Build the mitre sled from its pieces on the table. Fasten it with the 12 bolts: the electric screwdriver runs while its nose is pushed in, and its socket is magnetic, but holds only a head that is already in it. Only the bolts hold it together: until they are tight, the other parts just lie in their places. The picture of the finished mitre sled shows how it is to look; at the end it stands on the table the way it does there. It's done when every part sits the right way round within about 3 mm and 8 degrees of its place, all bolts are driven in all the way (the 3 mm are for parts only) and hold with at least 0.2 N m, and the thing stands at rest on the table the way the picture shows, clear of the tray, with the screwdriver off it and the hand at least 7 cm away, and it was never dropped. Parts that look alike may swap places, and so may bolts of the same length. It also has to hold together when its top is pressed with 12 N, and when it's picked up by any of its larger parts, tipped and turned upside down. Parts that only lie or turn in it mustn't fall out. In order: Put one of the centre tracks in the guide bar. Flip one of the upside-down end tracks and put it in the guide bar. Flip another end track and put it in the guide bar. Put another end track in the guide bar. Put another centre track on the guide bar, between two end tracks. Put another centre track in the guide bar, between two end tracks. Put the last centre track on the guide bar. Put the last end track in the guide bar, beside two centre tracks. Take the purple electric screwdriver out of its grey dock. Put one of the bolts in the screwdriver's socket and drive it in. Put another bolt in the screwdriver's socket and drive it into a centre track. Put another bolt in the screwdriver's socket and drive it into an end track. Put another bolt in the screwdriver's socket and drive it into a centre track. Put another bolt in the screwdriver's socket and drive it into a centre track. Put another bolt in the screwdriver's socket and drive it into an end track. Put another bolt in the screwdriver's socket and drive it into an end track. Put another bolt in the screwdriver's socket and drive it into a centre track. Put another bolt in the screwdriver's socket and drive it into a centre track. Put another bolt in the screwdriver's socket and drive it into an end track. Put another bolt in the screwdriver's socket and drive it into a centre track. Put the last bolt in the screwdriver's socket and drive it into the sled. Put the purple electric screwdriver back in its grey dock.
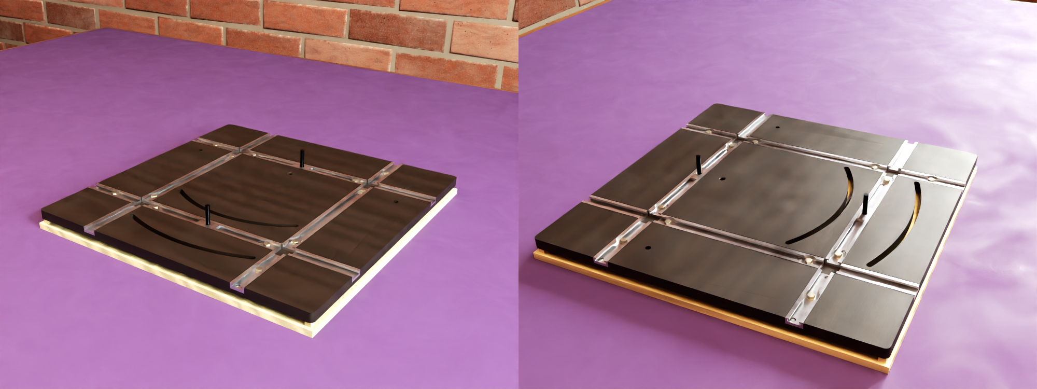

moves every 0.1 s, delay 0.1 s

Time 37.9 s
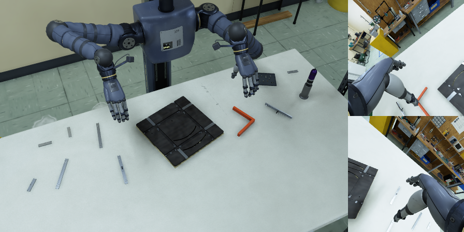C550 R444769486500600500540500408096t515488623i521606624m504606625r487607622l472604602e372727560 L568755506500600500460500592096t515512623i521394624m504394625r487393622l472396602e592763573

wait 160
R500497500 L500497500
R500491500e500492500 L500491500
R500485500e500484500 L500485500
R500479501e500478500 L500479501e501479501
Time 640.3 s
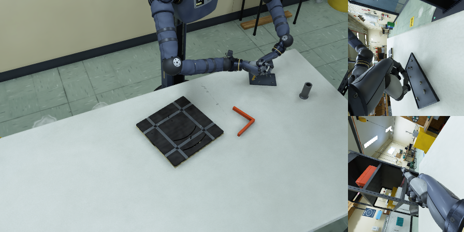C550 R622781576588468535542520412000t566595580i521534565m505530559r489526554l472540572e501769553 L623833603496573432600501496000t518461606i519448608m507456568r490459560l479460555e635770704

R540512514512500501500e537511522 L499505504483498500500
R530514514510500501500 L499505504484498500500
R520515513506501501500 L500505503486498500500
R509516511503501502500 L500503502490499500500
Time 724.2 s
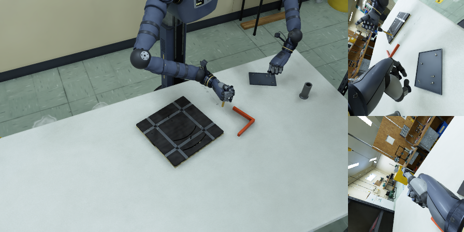C550 R570782521598491485486509401000t565596580i522534564m505530559r488527553l472540571e457750545 L636822594508599488579501562000t518464607i519441608m507457574r491460566l479461559e649744684

R460497465495510503500 L509495491506485506500
R460497466495510503500 L507498493505487505500
R461497468495510502500 L505501495504490504500
R460498467495510502500e485489505 L503504497503493502500
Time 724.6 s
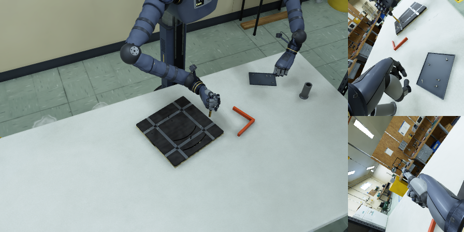C550 R552781505595493471471501404000t565596580i522534564m505530559r488527553l472540571e448746547 L640821591501600498564501577000t518464607i519441608m507457574r491460566l479461559e649743681

R459498466495510502500 L501505499
R459497466495510502500 L500504500500499500500
R459497467495510502500
R459496467494510501500 L500500500
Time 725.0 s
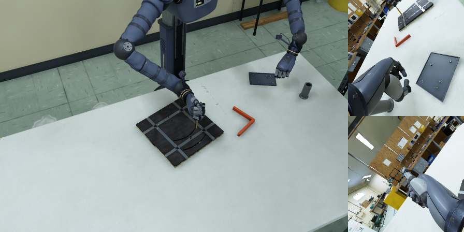C550 R535781490590492458457492410000t565596580i522534564m505530559r488527553l472540571e442742550 L640823590500600500560500580000t518464607i519441608m507457574r491460566l479461559e649744680

R459498468495510501500
R460499469495510501500e497496501
R462497468495510501500
R470501473496509501500
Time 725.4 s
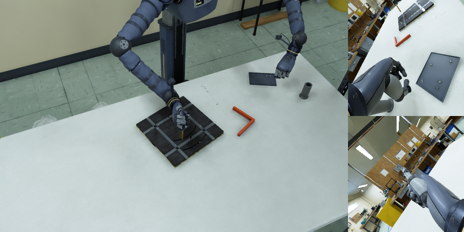C550 R517780475583489446445485418000t565596580i522534563m505530559r488527553l472540571e440741550 L640822590500600500560500580000t518464607i519441608m507457574r491460566l479461559e649744680

R478509482498506501500
R488515490499503501500
R496519496
R500518500
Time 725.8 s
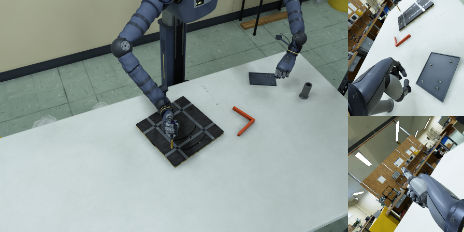C550 R508784467579487441439481423000t565596580i522534563m505530559r488527553l472540571e443745550 L640823590500600500560500580000t518464607i519441608m507457574r491460566l479461559e649744680

R500511501
R499505501501501500500
hold
hold
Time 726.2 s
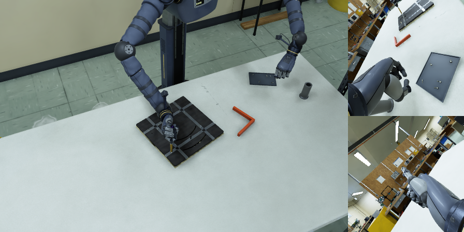C550 R508789468579487440439482423000t565596580i522534563m505530559r488527553l472540571e444747550 L640823590500600500560500580000t518464607i519441608m507457574r491460566l479461559e649744680

hold
hold
R500499500
hold
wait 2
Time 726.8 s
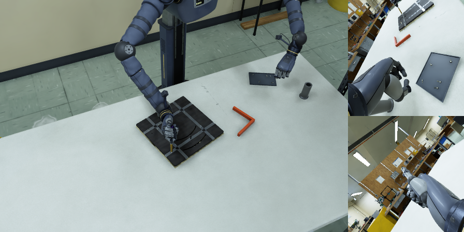C550 R508789468579488440439482423000t565596580i522534563m505530559r488527553l472540571e444747550 L640823590500600500560500580000t518464607i519441608m507457574r491460566l479461559e649744680

hold
hold
hold
hold
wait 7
